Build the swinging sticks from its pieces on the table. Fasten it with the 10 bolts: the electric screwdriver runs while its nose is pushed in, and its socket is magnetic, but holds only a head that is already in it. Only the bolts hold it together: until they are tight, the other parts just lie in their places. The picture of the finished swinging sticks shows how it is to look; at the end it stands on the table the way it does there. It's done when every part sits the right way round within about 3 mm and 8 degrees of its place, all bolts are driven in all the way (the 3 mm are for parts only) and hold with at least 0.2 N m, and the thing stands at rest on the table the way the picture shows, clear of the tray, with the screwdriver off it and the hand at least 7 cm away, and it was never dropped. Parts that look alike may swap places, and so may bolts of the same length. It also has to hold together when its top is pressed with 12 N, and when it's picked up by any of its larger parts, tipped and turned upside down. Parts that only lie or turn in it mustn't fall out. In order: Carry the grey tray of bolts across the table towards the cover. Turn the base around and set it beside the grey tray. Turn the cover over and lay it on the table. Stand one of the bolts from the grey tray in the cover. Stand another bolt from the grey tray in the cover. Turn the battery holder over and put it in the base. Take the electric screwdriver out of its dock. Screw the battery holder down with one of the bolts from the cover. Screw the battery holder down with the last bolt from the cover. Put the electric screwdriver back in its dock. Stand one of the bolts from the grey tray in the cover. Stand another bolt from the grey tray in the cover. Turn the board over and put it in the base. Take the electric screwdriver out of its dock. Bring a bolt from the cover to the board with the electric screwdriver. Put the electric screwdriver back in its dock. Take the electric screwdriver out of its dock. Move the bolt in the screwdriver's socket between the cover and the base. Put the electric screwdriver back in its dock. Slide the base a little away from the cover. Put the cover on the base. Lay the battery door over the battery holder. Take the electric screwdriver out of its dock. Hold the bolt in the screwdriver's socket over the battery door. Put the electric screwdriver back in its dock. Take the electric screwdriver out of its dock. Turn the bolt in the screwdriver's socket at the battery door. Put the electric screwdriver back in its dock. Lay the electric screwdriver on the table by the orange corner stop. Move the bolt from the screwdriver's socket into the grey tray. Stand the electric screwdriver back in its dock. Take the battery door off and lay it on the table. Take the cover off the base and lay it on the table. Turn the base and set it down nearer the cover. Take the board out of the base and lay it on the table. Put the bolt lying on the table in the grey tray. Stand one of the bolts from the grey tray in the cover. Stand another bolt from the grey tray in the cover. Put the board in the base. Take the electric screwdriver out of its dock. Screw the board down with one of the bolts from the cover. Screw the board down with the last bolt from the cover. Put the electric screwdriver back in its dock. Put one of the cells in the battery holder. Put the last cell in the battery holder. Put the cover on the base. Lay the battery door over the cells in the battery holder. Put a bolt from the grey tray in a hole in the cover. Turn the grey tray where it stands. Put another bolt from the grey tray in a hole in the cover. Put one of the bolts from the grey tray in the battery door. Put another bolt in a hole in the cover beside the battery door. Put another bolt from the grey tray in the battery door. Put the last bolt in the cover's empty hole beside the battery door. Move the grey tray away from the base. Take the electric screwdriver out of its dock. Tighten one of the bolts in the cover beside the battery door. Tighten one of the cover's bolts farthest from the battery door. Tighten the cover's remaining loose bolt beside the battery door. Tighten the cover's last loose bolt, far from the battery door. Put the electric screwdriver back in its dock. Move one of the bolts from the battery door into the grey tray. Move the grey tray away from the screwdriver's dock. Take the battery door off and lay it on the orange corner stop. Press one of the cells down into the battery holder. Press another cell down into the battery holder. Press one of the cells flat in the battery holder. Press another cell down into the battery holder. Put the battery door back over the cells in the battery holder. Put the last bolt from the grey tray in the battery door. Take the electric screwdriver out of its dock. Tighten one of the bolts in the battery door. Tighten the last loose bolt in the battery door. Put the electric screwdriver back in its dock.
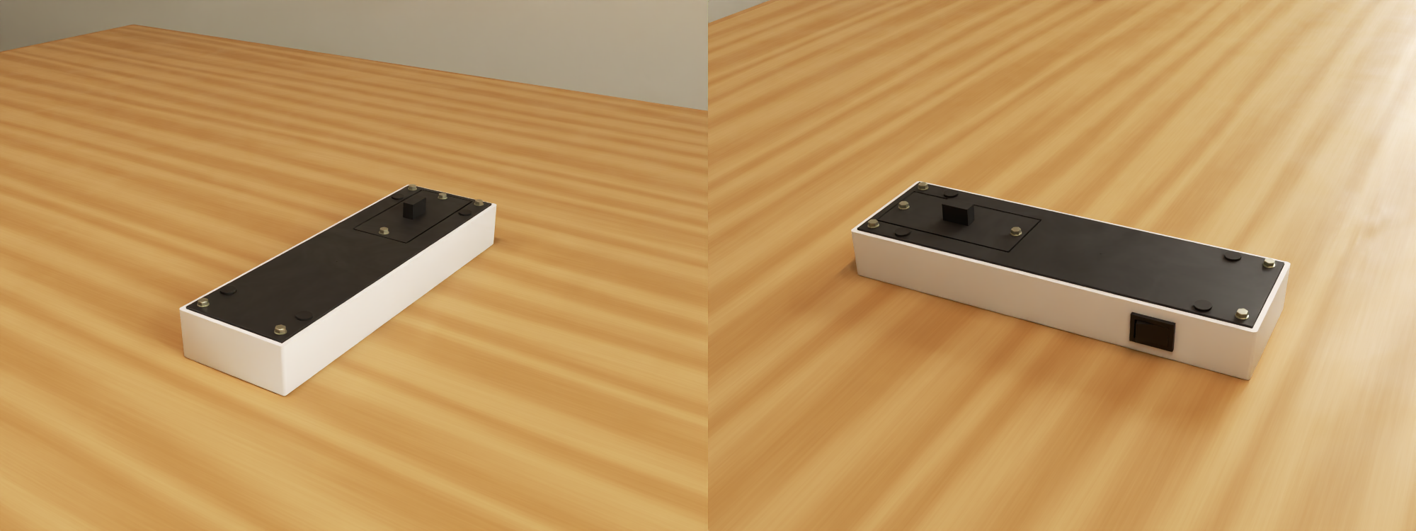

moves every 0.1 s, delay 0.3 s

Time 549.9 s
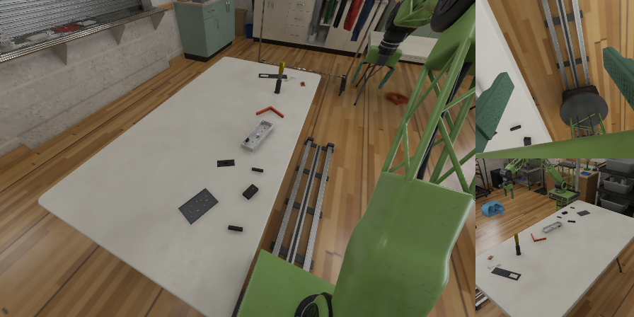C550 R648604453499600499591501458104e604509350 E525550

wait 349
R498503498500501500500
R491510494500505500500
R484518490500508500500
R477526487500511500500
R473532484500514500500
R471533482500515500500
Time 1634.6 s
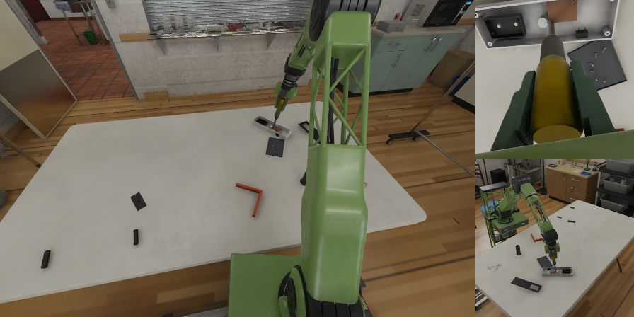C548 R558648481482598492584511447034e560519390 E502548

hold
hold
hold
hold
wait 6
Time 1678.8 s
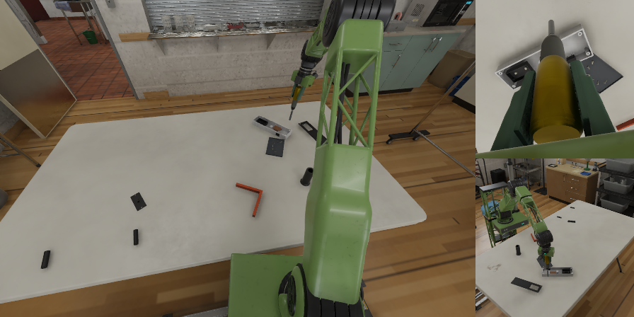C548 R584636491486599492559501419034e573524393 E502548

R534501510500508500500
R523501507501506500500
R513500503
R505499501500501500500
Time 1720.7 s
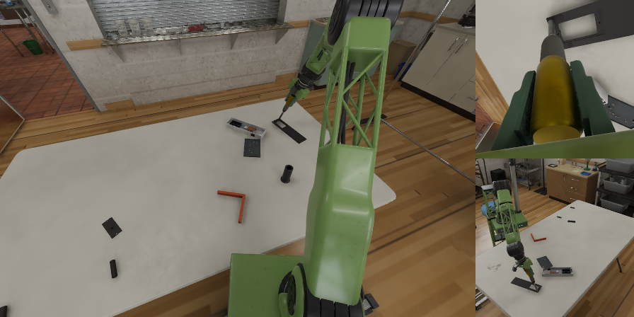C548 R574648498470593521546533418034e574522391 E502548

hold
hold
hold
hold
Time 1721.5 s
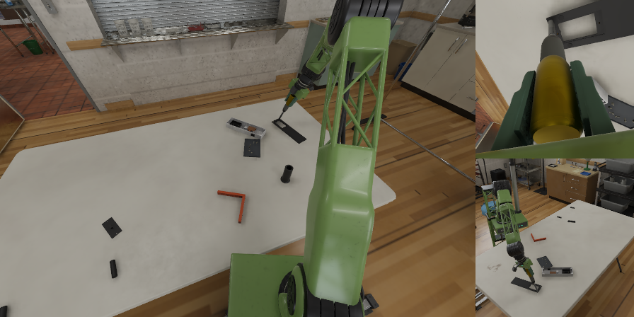C548 R574648498470593521546533418034e574522391 E502548

hold
hold
hold
hold
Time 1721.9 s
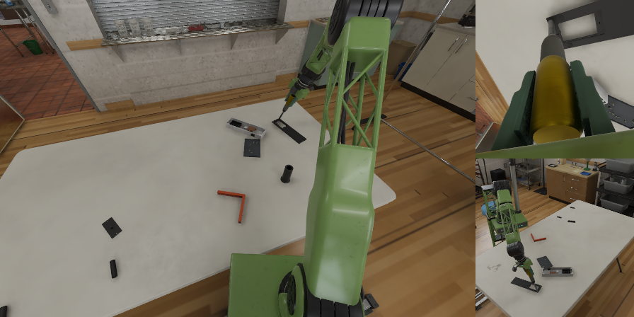C548 R574648498470593521546533418034e574522391 E502548

hold
hold
hold
hold
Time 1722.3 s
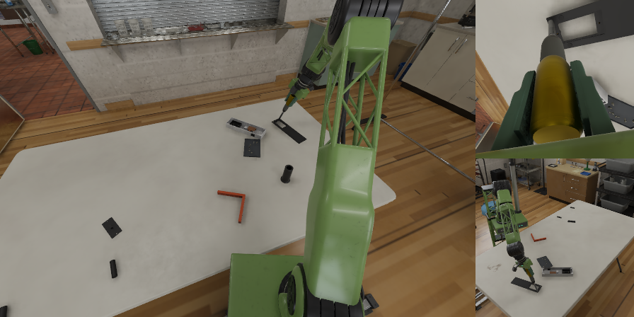C548 R574648498470593521546533418034e574522391 E502548

hold
hold
hold
hold
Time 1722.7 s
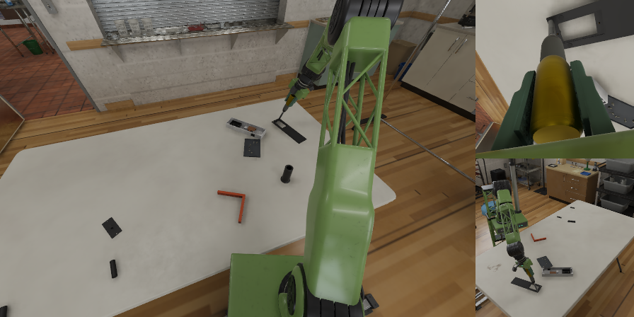C548 R574648498470593521546533418034e574522391 E502548

hold
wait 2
R500499499501500500500
R501500498502500501500
R503501496503500502500
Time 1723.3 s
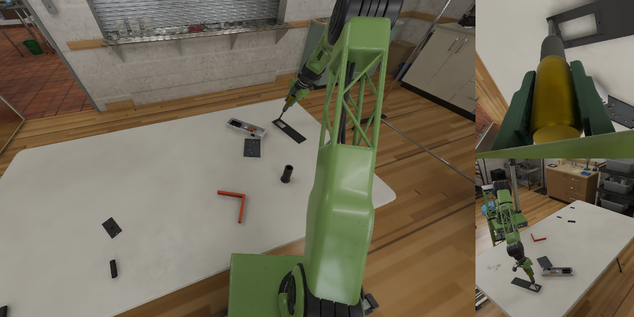C548 R574648498470593521546533418034e574522391 E502548

R503501496504500502500
R502499496504500502500
R502498498
R501499499
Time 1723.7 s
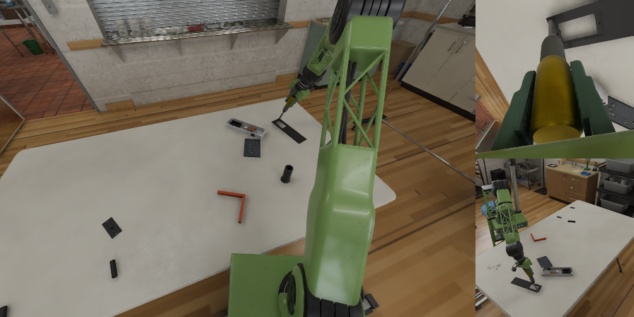C548 R574648497469592523546536419034e575521390 E502548

hold
hold
hold
hold
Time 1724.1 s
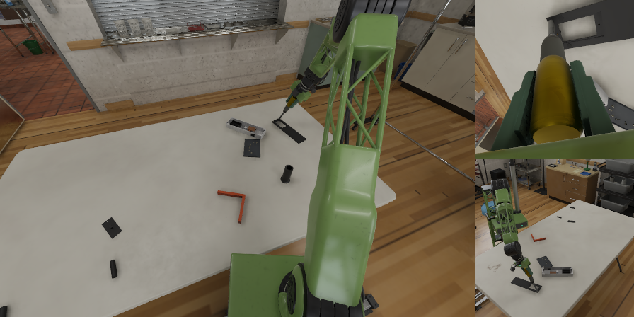C548 R575649496468591526545539420034e576520388 E502548

hold
hold
hold
hold
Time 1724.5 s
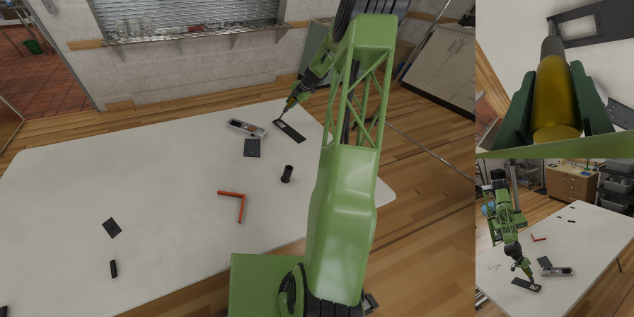C548 R575649496468591526545539420034e576520388 E502548

hold
hold
hold
hold
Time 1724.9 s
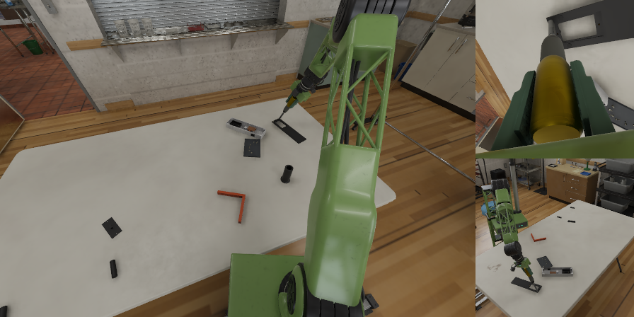C548 R575649496468591526545539420034e576520388 E502548

hold
hold
hold
hold
hold
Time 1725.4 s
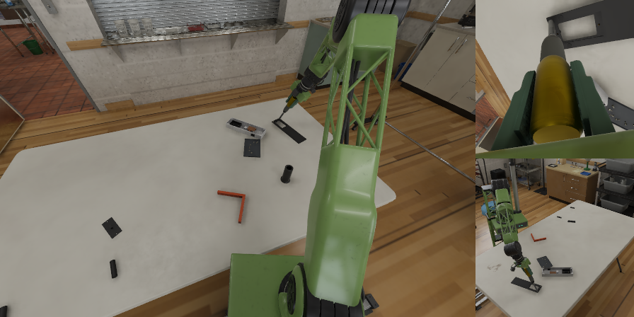C548 R575649496468591526545539420034e576520388 E502548

hold
hold
hold
hold
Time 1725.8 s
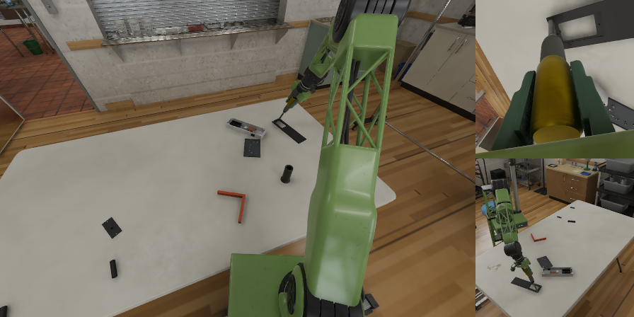C548 R575649496468591526545539420034e576520388 E502548

hold
hold
hold
hold
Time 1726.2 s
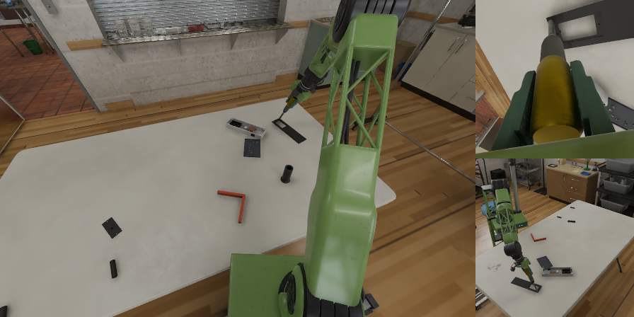C548 R575649496468591526545539420034e576520388 E502548

hold
hold
hold
hold
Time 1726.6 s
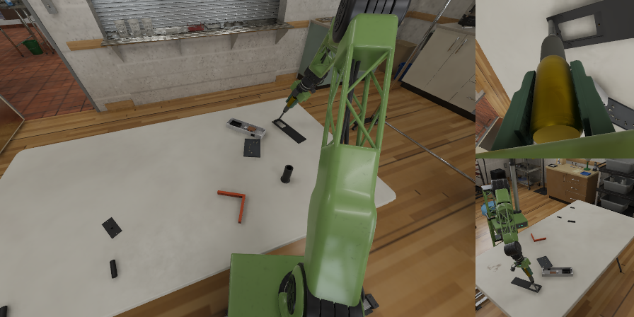C548 R575649496468591526545539420034e576520388 E502548

hold
hold
R501500498502500501500
R502502496503500502500
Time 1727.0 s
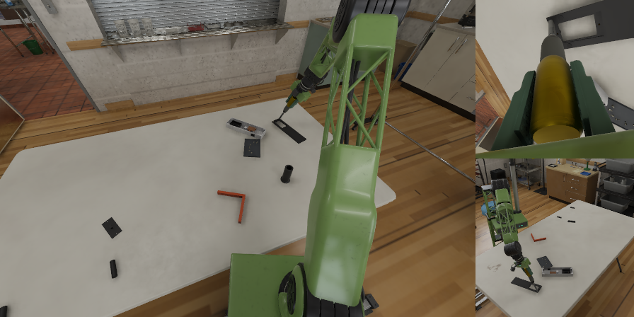C548 R575649496468591526545539420034e576520388 E502548

R503502495504500503500
R503502495504500502500
R502500496
R501499498
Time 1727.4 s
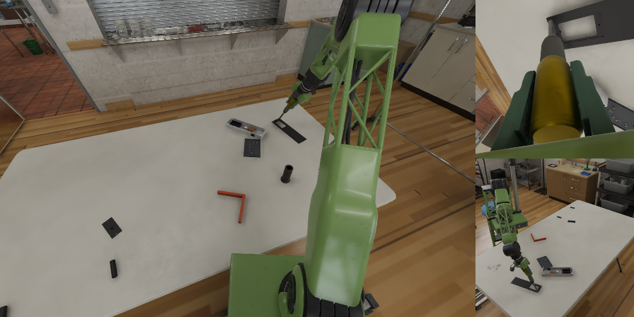C548 R576649495466589529544543421034e577519388 E502548

hold
hold
hold
hold
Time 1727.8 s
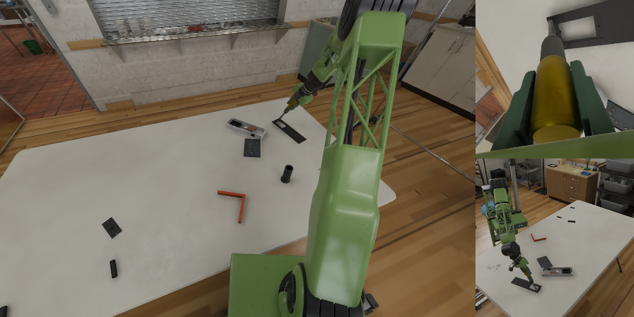C548 R576650494465588532544546423034e578518387 E502548

hold
hold
hold
hold
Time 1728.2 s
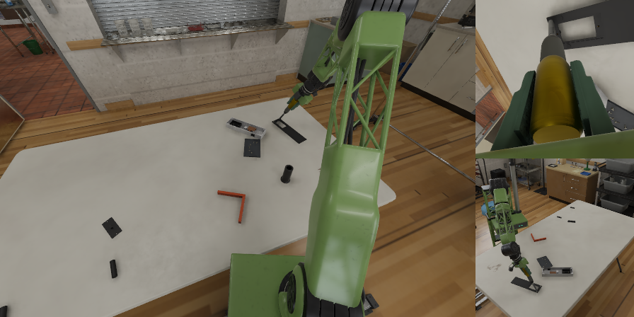C548 R576650494465588532544546423034e578518387 E502548

hold
hold
hold
hold
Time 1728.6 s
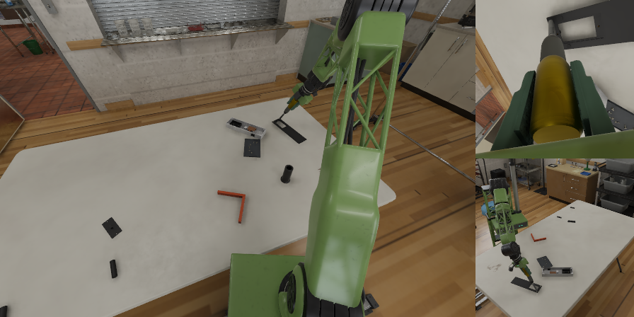C548 R576650494465588532544546423034e578518387 E502548

hold
hold
hold
hold
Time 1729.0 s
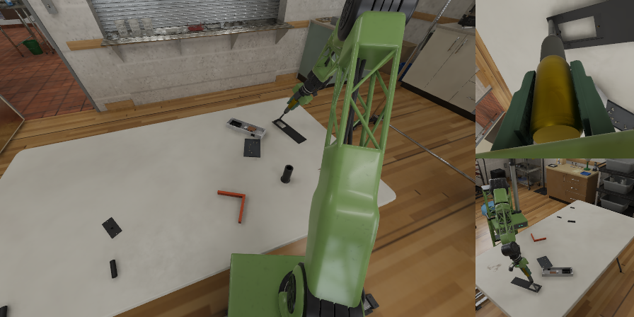C548 R576650494465588532544546423034e578518387 E502548

hold
hold
hold
hold
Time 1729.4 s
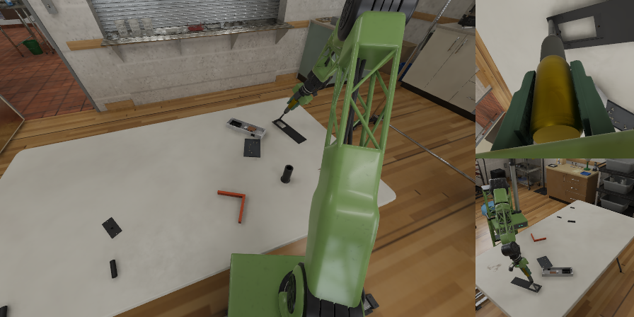C548 R576650494465588532544546423034e578518387 E502548

hold
hold
hold
hold
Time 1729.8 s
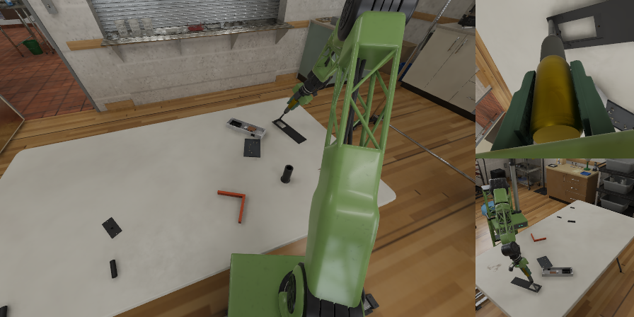C548 R576650494465588532544546423034e578518387 E502548

hold
hold
hold
hold
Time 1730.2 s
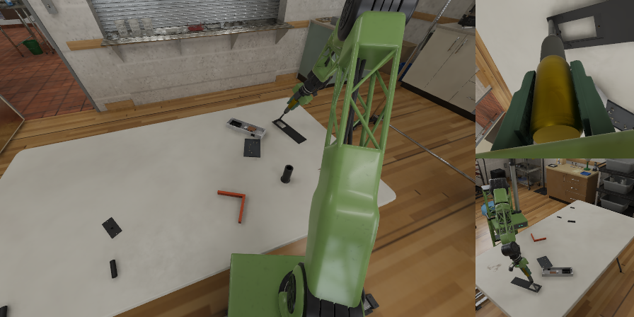C548 R576650494465588532544545423034e578518387 E502548

hold
hold
hold
hold
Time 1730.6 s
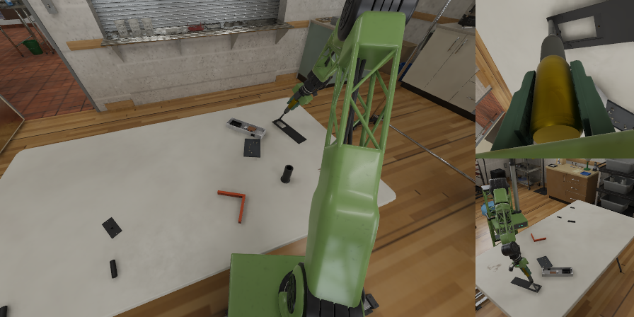C548 R576650494465588532544545423034e578518387 E502548

hold
hold
hold
hold
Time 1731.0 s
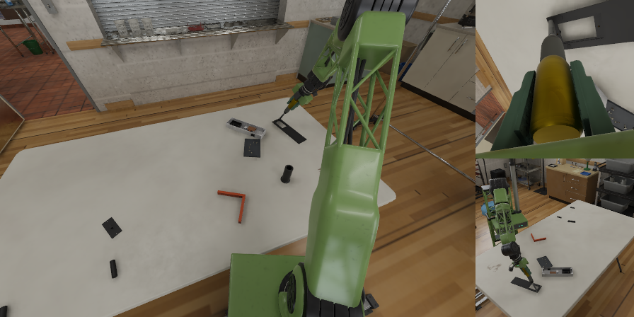C548 R576650494465588532544546423034e578518387 E502548

hold
hold
hold
hold
hold
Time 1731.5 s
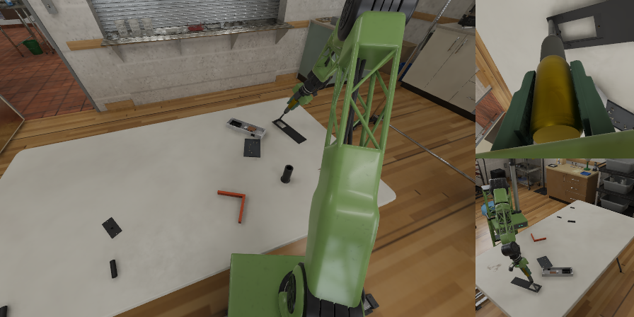C548 R576650494465588532544545423034e578518387 E502548

hold
hold
hold
hold
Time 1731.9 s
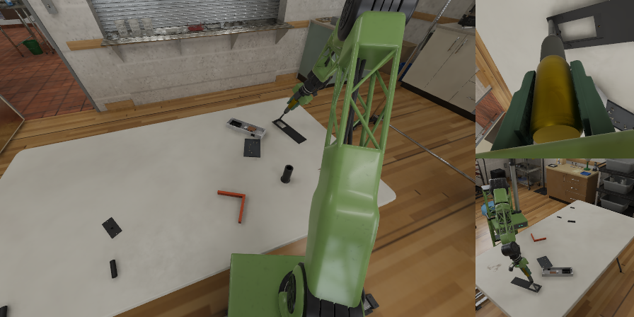C548 R576650494465588532544546423034e578518387 E502548

hold
hold
hold
hold
hold
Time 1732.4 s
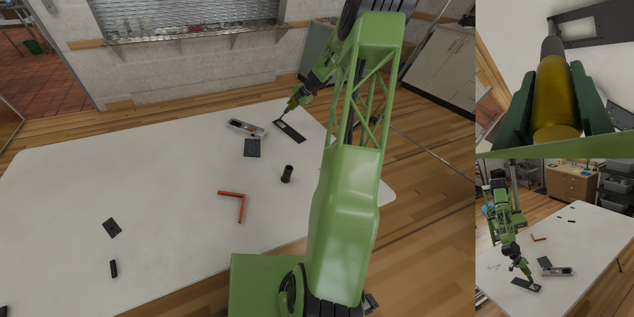C548 R576650493465588532544545423034e578518387 E502548

hold
hold
hold
hold
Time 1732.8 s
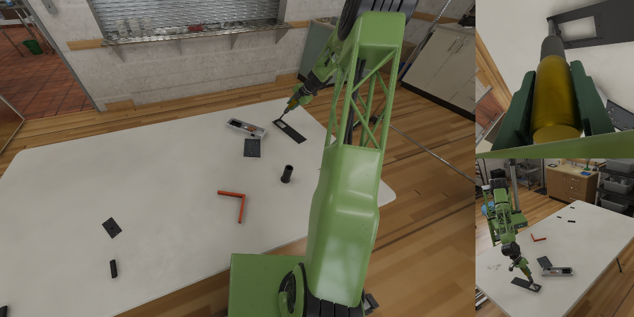C548 R576650493465588532544545423034e578518387 E502548

R500500499502500501500
R501500498503500502500
R502500497503500502500
R502501497503500502500
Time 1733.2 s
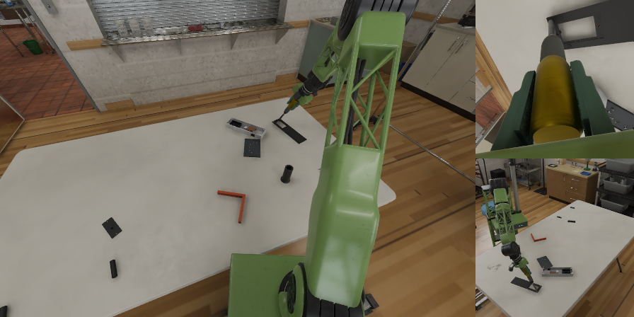C548 R576650493465588532544546423034e578518387 E502548

hold
R501500499
hold
hold
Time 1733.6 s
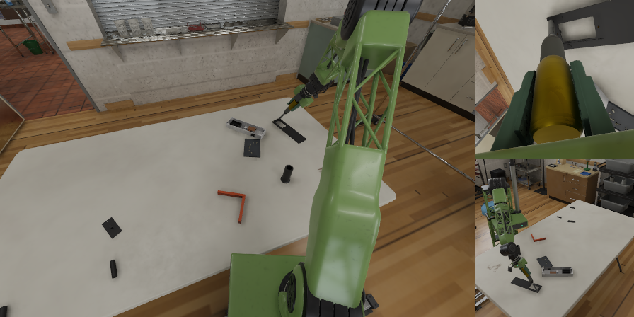C548 R577651492462585536542551425034e579518386 E502548

hold
hold
hold
hold
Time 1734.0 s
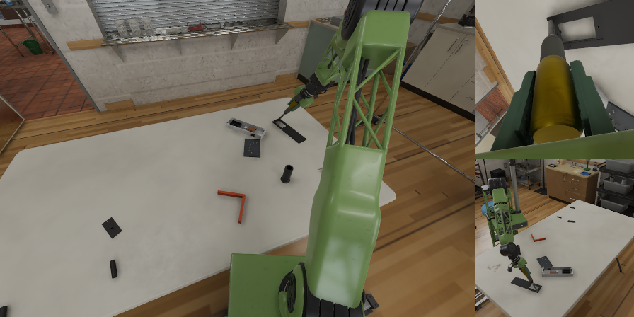C548 R577651492462585536542551425034e580518386 E502548

hold
hold
hold
hold
hold
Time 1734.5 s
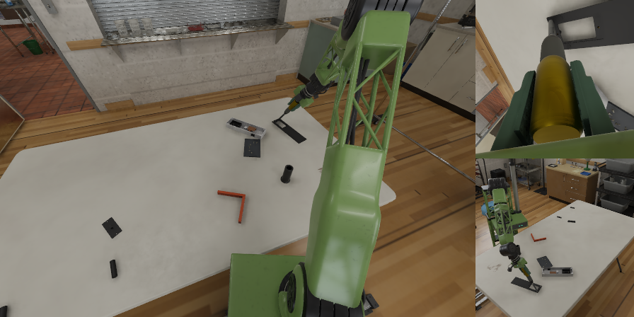C548 R577651492462585536542551425034e580518386 E502548

hold
hold
hold
hold
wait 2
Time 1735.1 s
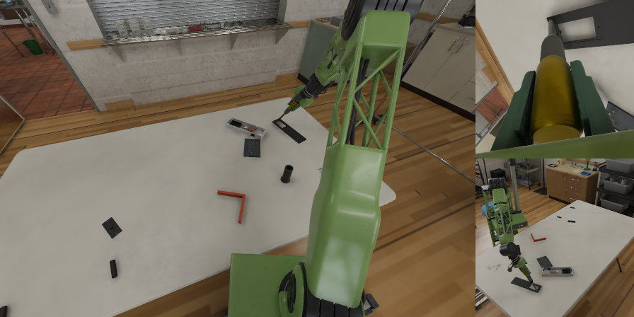C548 R577651492462585536542551425034e580518386 E502548

hold
hold
hold
hold
hold
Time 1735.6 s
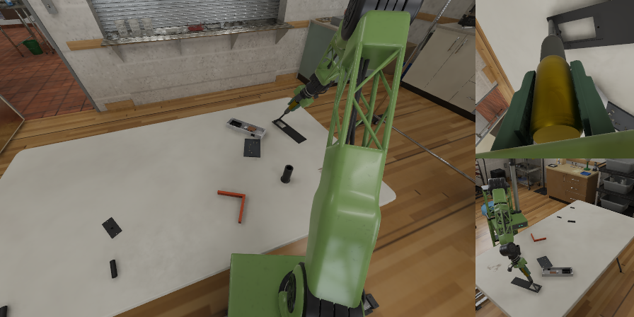C548 R577651492462585536542551425034e580518386 E502548

hold
hold
hold
hold
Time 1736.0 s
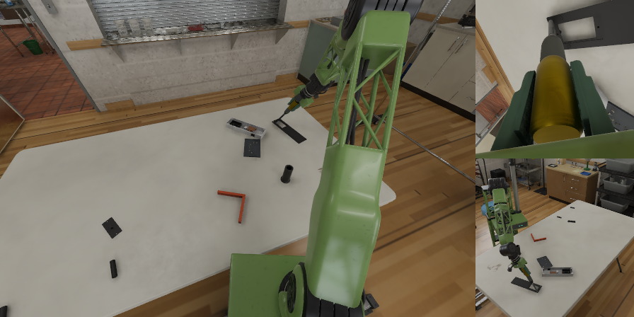C548 R577651492462585536542551425034e580518386 E502548

hold
hold
R501500499501500500500
R502500498502500501500
R503501497503500502500
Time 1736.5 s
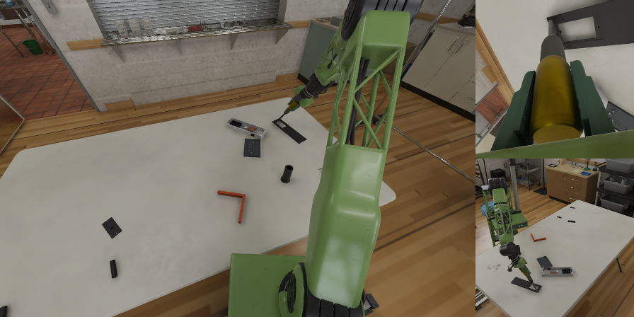C548 R577651492462585536542551425034e580518386 E502548

R503502496503500502500
R501501497502500501500
hold
R500499499
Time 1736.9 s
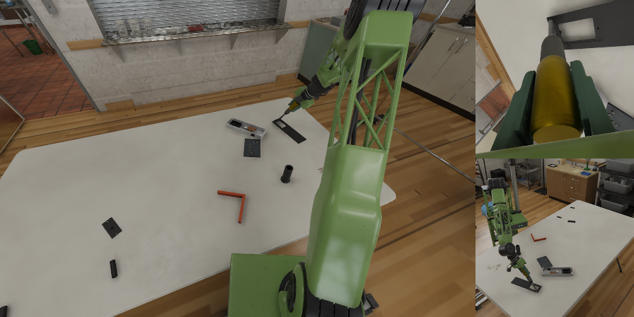C548 R578651491461583539541554427034e581518385 E502548

hold
hold
hold
hold
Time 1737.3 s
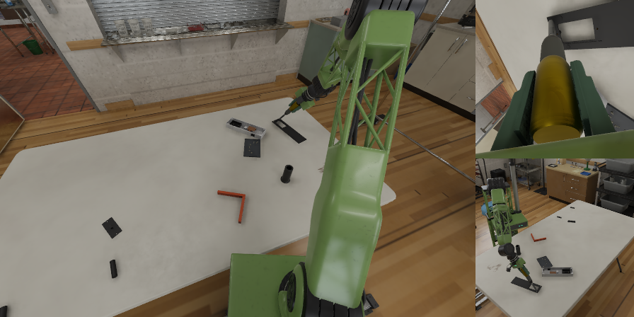C548 R578652491460583540541555427034e582518385 E502548

hold
hold
hold
hold
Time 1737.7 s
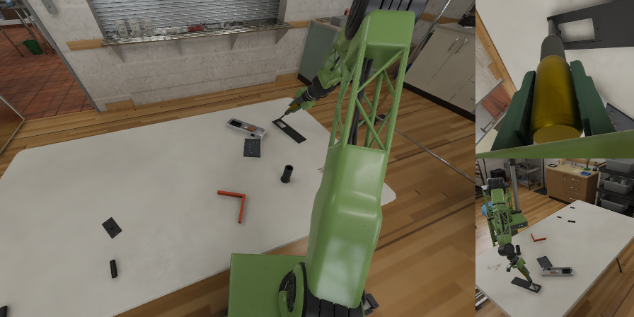C548 R578652491460583540541555427034e582518385 E502548

hold
hold
hold
hold
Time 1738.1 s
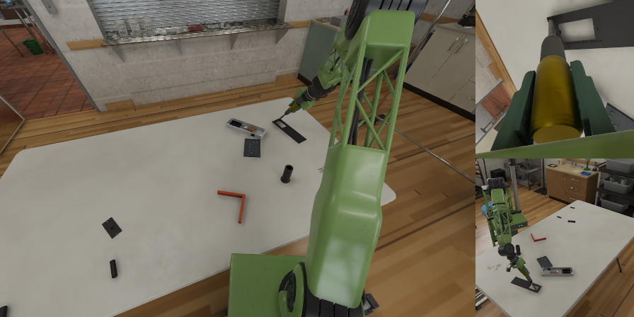C548 R578652491460583540541555427034e582518385 E502548

hold
hold
hold
hold
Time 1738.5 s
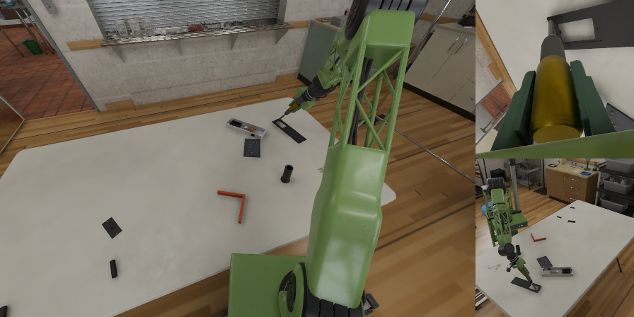C548 R578652491460583540541555427034e582518385 E502548

hold
hold
hold
hold
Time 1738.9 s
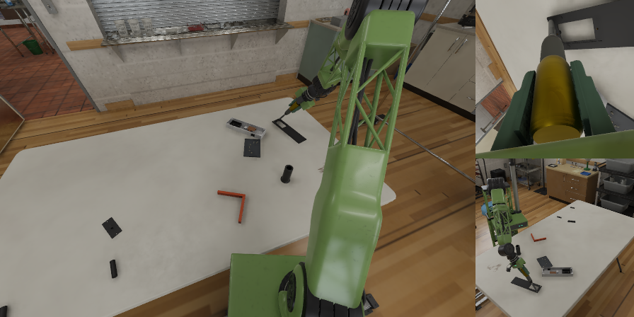C548 R578652491460583540541555427034e582518385 E502548

hold
hold
hold
hold
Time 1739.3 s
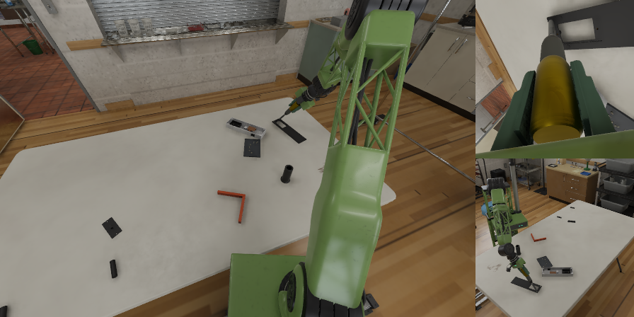C548 R578652491460583540541555427034e582518385 E502548

hold
hold
hold
hold
